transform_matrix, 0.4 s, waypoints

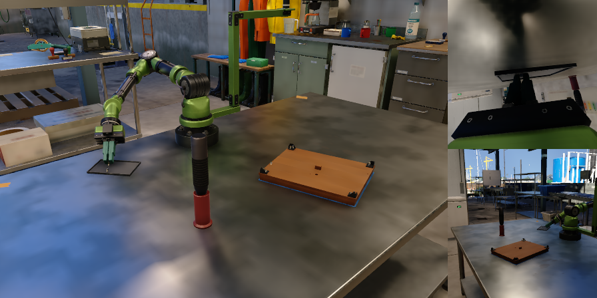R -16 -355 21, 68 -43 -59, 54 84 0, 6. Camera 1079 -730 534, -71 57 -40, 63 78 -2
matrix: -0.500 0.537 0.679 -0.016 0.318 0.844 -0.433 -0.355 -0.805 -0.001 -0.593 0.021; gripper: 0.006

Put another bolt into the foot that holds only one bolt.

matrix: -0.503 0.536 0.678 -0.015 0.322 0.844 -0.428 -0.355 -0.802 0.003 -0.598 0.026; gripper: 0.000
